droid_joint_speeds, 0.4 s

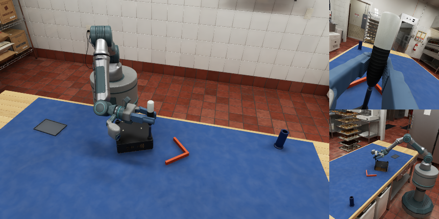R joints -21 49 89 109 73 40, 618 469 204, 7 100 -1, 100 -7 0, 26. Torso joints 56. Base. Camera 1429 695 884, -79 -17 -59, -23 97 3

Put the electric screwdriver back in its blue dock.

[0.00, -0.09, 0.02, -0.02, -0.02, 0.07, 1.00, 0.000, 0.000, 0.000, 0.000]
